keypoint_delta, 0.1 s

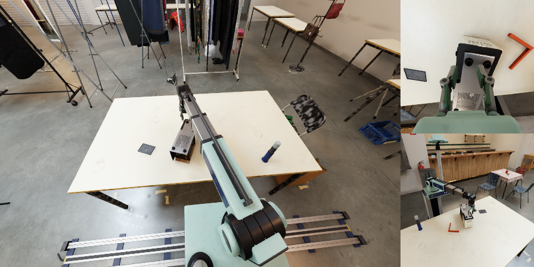R -102 692 696, 0 100 0, 100 0 -5, 42. Base. Camera 1658, 0 78 63, 100 0 0

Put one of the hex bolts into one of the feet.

R464480486506499502497498509
